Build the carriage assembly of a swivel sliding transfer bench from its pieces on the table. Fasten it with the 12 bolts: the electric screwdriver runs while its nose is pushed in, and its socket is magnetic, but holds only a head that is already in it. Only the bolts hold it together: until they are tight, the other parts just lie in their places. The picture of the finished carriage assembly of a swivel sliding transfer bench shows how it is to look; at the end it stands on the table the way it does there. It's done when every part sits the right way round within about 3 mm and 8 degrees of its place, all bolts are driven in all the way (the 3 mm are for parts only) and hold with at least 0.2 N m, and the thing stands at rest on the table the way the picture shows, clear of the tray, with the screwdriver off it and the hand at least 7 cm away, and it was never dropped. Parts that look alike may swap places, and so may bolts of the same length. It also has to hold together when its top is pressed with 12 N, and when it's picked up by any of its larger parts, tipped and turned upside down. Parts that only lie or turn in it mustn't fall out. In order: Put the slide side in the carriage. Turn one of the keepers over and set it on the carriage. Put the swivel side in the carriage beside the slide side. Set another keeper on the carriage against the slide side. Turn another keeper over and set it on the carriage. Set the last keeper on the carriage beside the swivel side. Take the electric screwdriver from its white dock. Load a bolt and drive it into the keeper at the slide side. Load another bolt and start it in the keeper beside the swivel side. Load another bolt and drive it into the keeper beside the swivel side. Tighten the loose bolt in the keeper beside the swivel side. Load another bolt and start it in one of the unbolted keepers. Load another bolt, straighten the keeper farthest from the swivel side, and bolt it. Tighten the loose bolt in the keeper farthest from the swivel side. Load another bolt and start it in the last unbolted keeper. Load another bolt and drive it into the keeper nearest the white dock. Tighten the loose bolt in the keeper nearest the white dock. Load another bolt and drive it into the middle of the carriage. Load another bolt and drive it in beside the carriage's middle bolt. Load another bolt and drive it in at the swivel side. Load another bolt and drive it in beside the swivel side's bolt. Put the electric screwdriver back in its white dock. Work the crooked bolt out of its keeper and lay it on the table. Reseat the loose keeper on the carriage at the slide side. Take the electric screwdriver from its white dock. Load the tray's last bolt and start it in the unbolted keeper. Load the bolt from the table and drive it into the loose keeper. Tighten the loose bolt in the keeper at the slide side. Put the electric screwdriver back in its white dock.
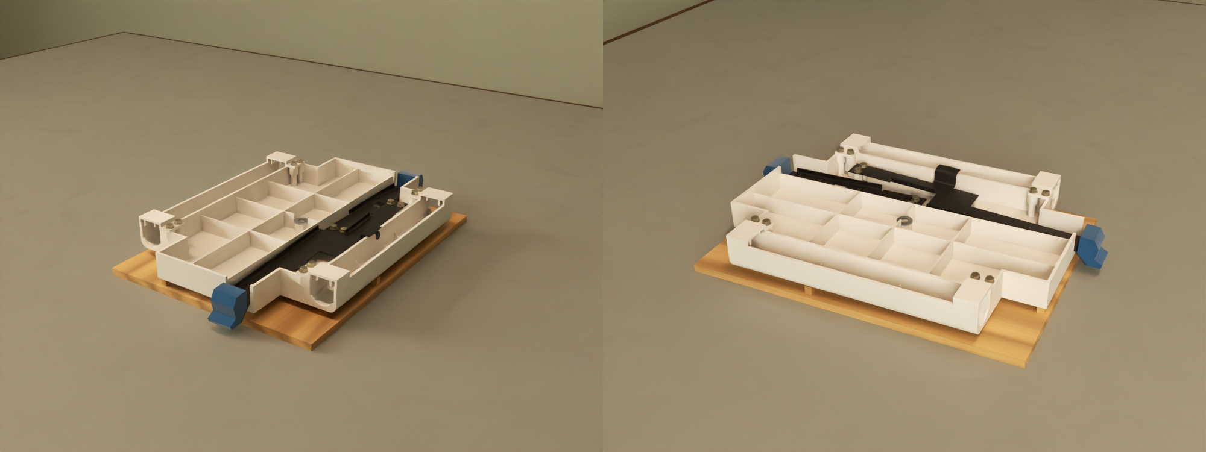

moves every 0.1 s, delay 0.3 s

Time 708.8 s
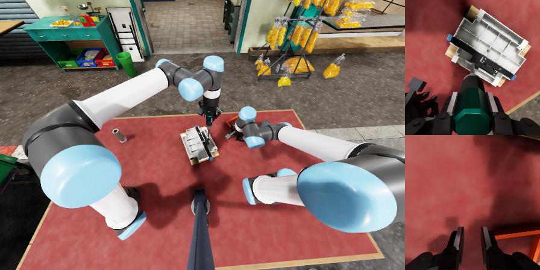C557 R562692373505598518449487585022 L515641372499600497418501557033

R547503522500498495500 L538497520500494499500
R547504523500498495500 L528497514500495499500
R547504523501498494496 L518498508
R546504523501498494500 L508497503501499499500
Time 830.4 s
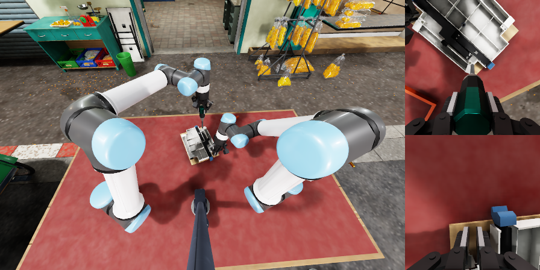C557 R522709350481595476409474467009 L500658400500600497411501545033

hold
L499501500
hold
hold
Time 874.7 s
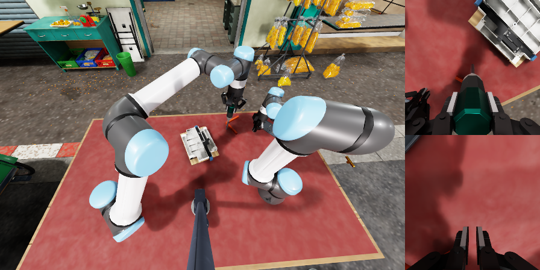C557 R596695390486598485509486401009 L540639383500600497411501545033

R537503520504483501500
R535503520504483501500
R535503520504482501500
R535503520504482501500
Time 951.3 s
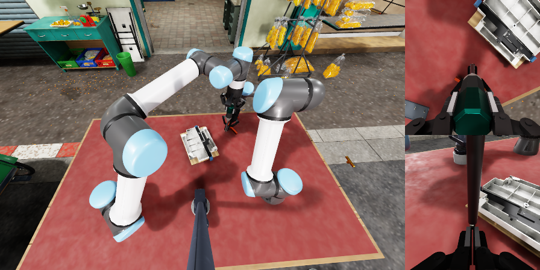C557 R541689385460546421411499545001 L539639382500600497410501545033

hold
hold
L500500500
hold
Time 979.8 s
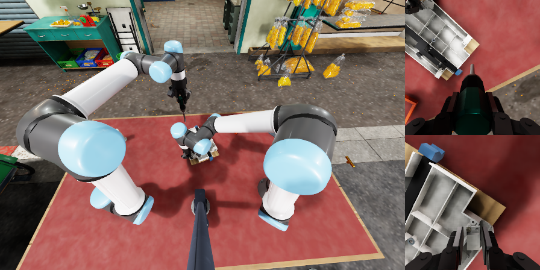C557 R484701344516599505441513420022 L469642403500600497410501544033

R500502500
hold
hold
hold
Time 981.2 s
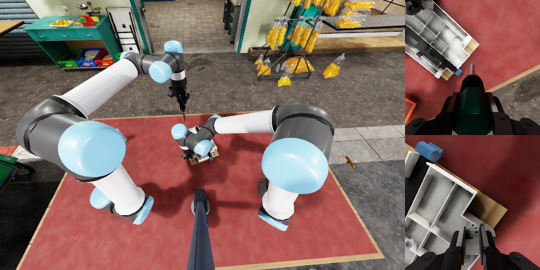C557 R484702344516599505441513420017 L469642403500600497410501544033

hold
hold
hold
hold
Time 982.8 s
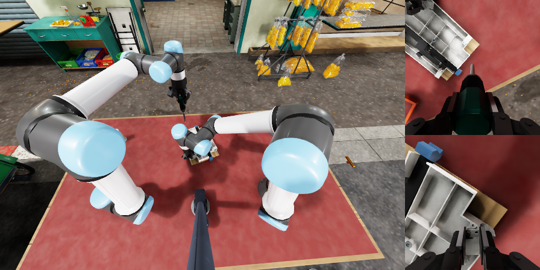C557 R484702344516599505441513420017 L469642403500600497410501544033

hold
hold
hold
hold
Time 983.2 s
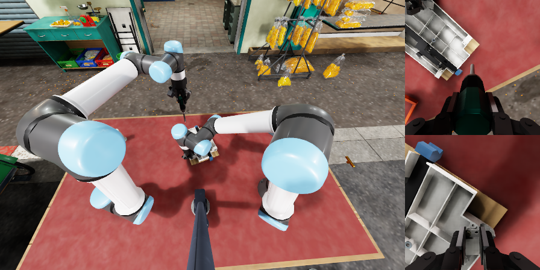C557 R484702344516599505441513420017 L469642403500600497410501544033

hold
hold
hold
hold
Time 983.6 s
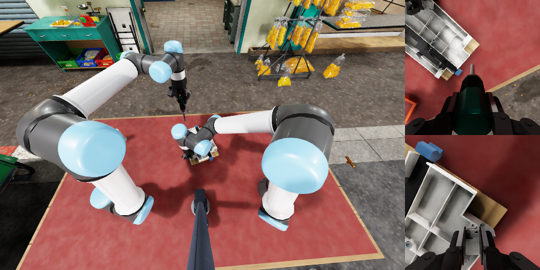C557 R484702344516599505441513420017 L469642403500600497410501544033

hold
hold
hold
hold
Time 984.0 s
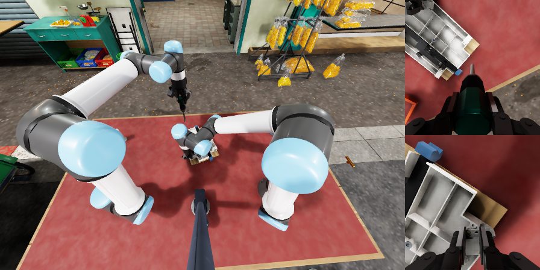C557 R484702344516599505441513420017 L469642403500600497410501544033

hold
hold
hold
hold
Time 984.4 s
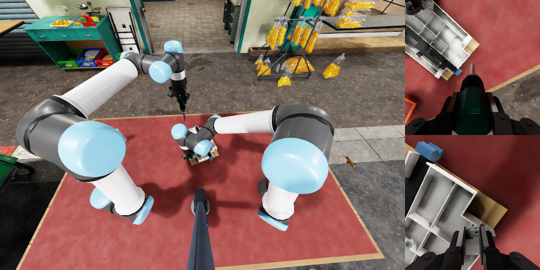C557 R484702344516599505441513420017 L469642403500600497410501544033

hold
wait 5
R500501500500500501500
R500501500499500503500
R501501500499500505500
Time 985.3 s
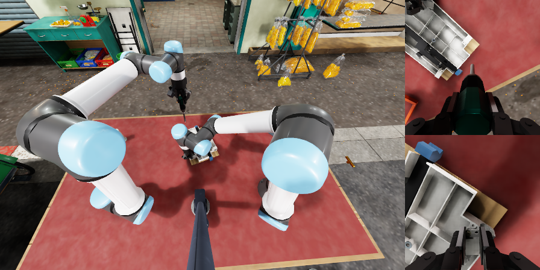C557 R484702344516599505441513420017 L469642403500600497410501544033

R501501500499500507500
R501501499499500507500
R501501499499500506500
R501501500499500506500
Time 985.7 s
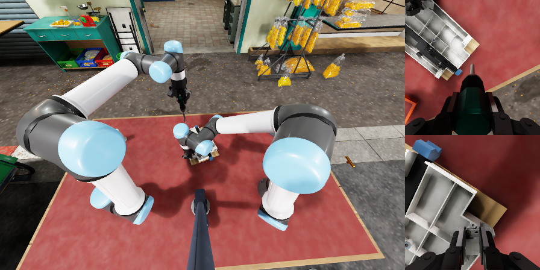C557 R484702344510599504441510420017 L469642403500600497410501544033

R501501500499499506500
R501501500500499506500
hold
hold
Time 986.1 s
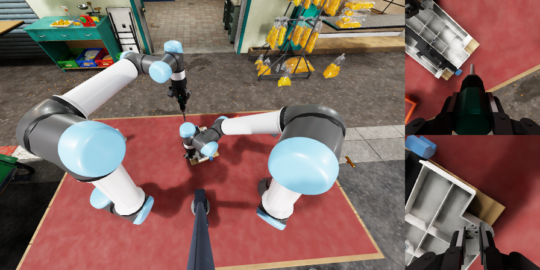C557 R484702344499600503440502420017 L469642403500600497410501544033

hold
hold
hold
hold
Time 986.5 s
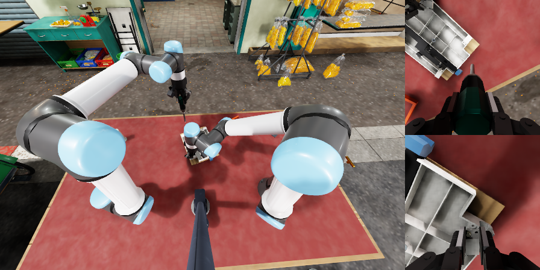C557 R485702344497600503441501420017 L469642403500600497410501544033

hold
hold
hold
hold
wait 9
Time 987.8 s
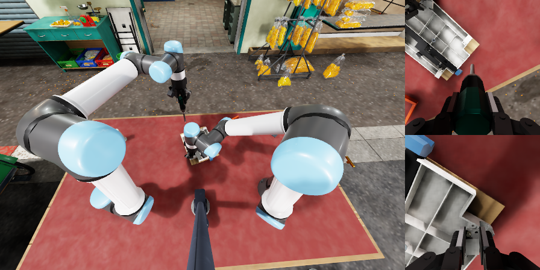C557 R485702344497600503441501420017 L469642403500600497410501544033

hold
hold
hold
hold
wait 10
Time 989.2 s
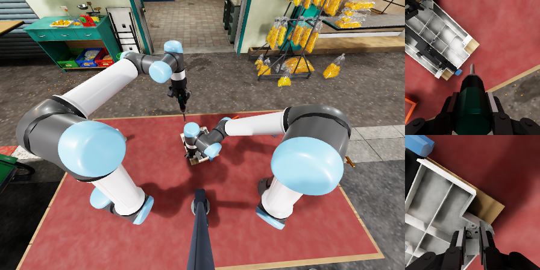C557 R485702344497600503441501420017 L469642403500600497410501544033

hold
hold
hold
hold
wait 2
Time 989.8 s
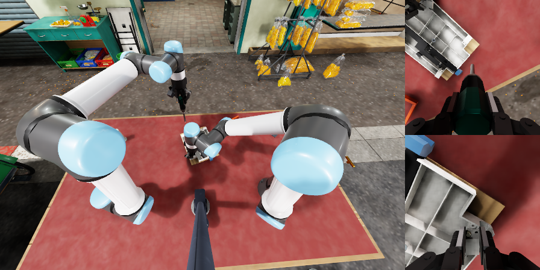C557 R485702344497600503441501420017 L469642403500600497410501544033

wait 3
R500501500499499501500
R500500500498496502500
R500501500498492501500
R500501499499489500500
R501501499500487500500
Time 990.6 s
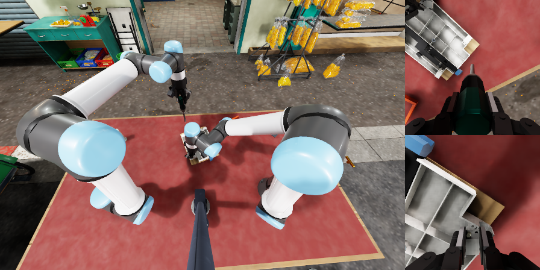C557 R485703344495600502443498418017 L469642403500600497410501544033

R501501499500485500500
R501501499500484500500
R500501500500484500500
R500501500500484500500
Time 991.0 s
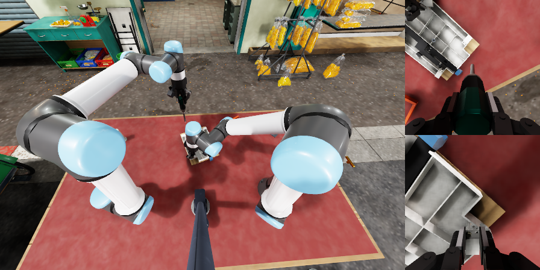C557 R485703344495600500460498409017 L469642403500600497410501544033

R501501500500484500500
R501501499500484500500
R500501499500484500500
R500502500499484500500
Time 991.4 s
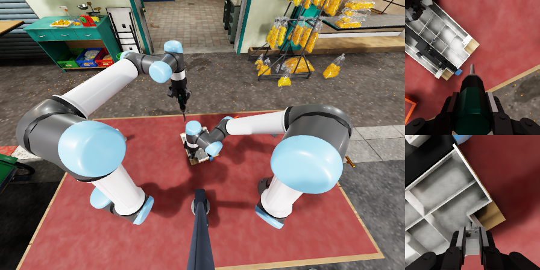C557 R485703344494600499486498401017 L469642403500600497410501544033

R500502500499484499500
R500501500500484499500
R501501500500484499500
R501501500500485499500
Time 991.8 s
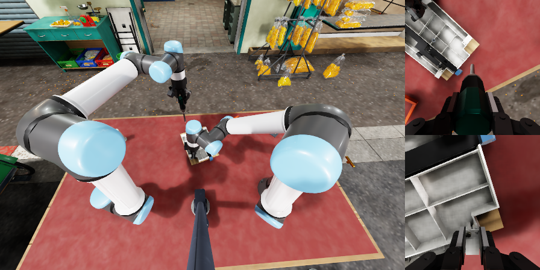C557 R485703344496600497508497400017 L469642403500600497410501544033

R500502500500487499500
R500502500500490499500
R500502500500492499500
R500501500500495499500
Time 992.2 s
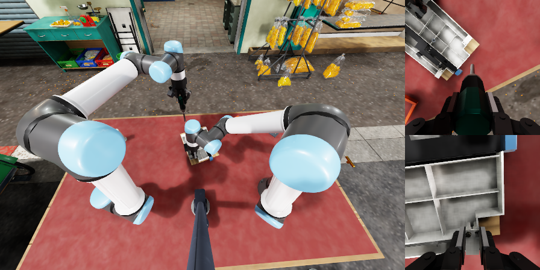C557 R486703344497600496530497405017 L469642403500600497410501544033

hold
hold
hold
hold
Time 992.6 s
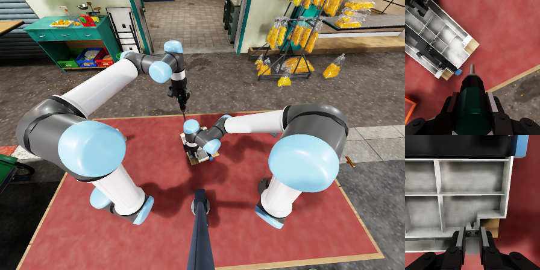C557 R486703344499600496537497407017 L469642403500600497410501544033

hold
hold
hold
hold
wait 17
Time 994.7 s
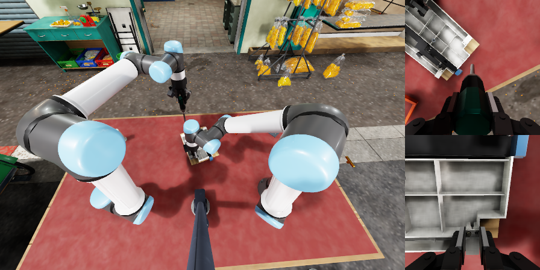C557 R486703344499600496537497407017 L469642403500600497410501544033

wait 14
R501502500500498500500
R501502500500495500500
R501502500500495500500
hold
hold
hold
hold
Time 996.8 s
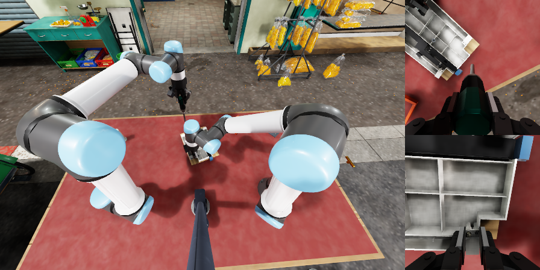C557 R486703344499600497542497409017 L469642403500600497410501544033

hold
hold
hold
hold
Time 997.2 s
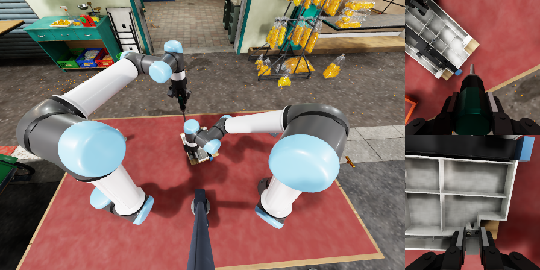C557 R486703344499600497542497409017 L469642403500600497410501544033

hold
hold
hold
hold
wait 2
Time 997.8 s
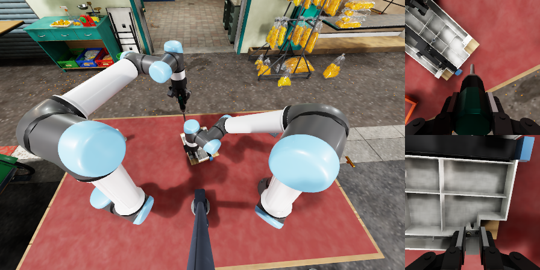C557 R486703344499600497542497409017 L469642403500600497410501544033

hold
hold
hold
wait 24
R500501499
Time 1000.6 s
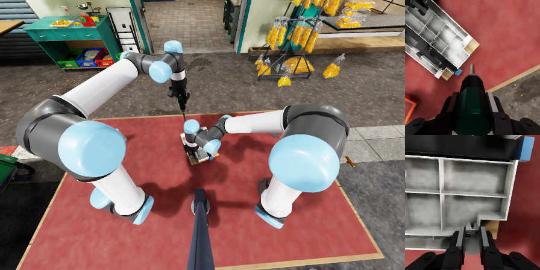C557 R486703344499600497542497409017 L469642403500600497410501544033

R500501499500500500514
R500501499500500500505
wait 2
R500500501500500500507
hold
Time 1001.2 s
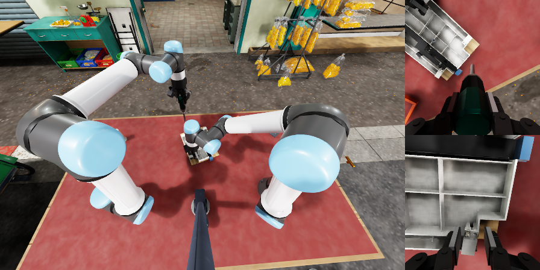C557 R486703344499600497542497409021 L469642403500600497410501544033

hold
hold
hold
hold
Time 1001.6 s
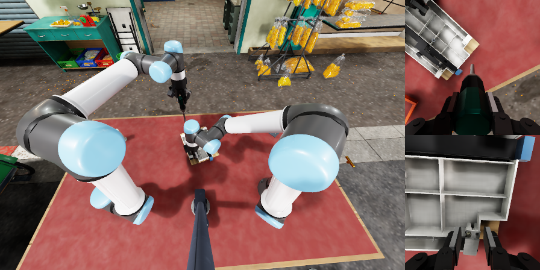C557 R486703344499600496542497409028 L469642403500600497410501544033

hold
hold
hold
hold
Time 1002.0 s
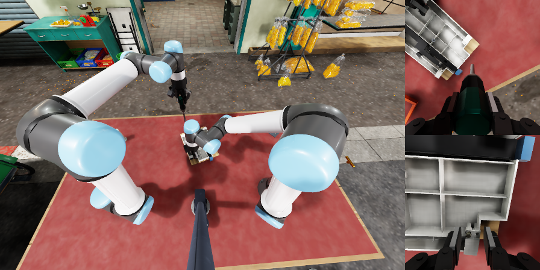C557 R486703344499600497542497409028 L469642403500600497410501544033

hold
hold
hold
hold
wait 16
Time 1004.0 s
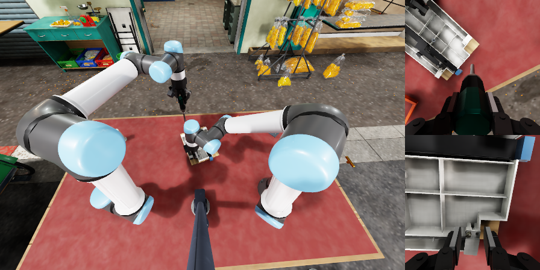C557 R486703344499600497542497409028 L469642403500600497410501544033

hold
hold
hold
hold
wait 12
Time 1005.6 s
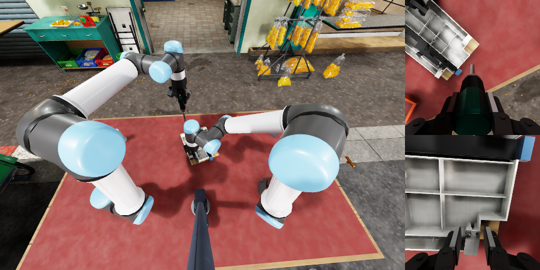C557 R486703344499600497542497409028 L469642403500600497410501544033

hold
hold
hold
hold
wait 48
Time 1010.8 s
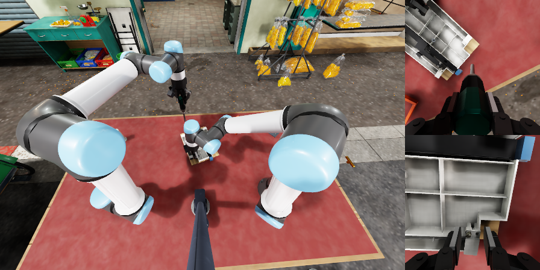C557 R486703344499600497542497409028 L469642403500600497410501544033

R500495500 L502499496
R500489500 L504500490
R501479500 L507501479
R503470500500500501495 L510503467
R515472501499501504500 L512503458
R531483502497502507491 L513503454
R542495503496502509500 L514503452
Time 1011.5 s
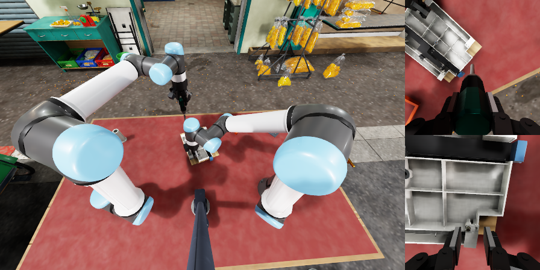C557 R486696344499600497542498409028 L472642396500600497410501544033

R545502503496502510493 L515503452
R546505504497502510500 L515503452
R547505504497502510500 L515504452
R539510503497502508500 L515504453
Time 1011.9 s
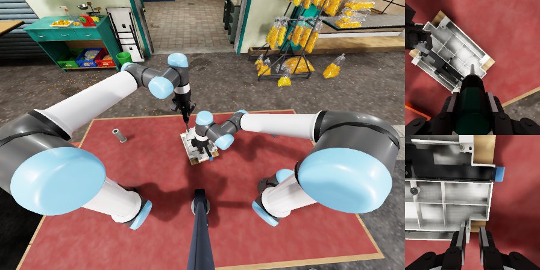C557 R500690345487599493540499409010 L477644375500600498410501544033

R527517502497502505500 L514504455
R516520501498501503500 L512508462
R506517500500500501503 L508515472
R501510500 L504516485
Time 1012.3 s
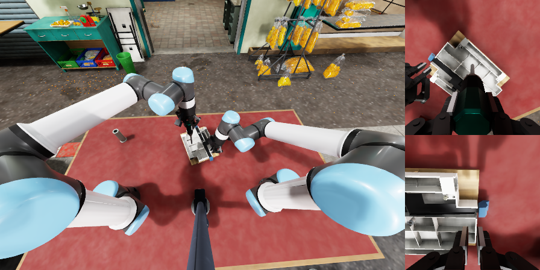C557 R518693346472595490537501407010 L484647354500600497410501544033

R500504500500500499494 L501514494
L500509500
hold
hold
